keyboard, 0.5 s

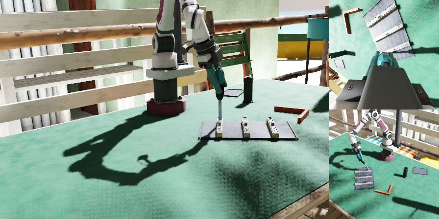R 175 235 1119, 35 91 21, -59 40 -70, 27. Camera 396, -1 26 96, 100 5 0

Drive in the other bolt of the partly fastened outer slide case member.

> x26
